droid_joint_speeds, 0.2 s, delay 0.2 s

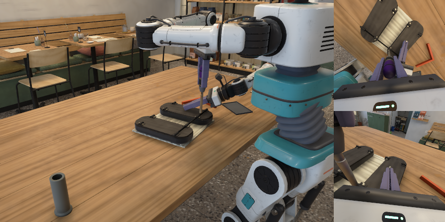R joints 55 17 -103 99 -16 -44 -95, 470 136 59, 63 64 -44, 71 -70 0, 2. L joints 88 40 -84 121 91 -96 -29, 365 137 206, 0 1 -100, 94 -34 0, 32. Torso joints 377. Base. Camera -483 880 565, 76 -51 -40, -55 -83 0

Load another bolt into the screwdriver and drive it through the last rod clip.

[0.00, 0.00, 0.00, 0.00, 0.00, 0.00, 0.00, 1.00, 0.09, -0.02, 0.08, -0.05, 0.12, -0.09, -0.15, 1.00, 0.000, 0.000, 0.000, 0.00]
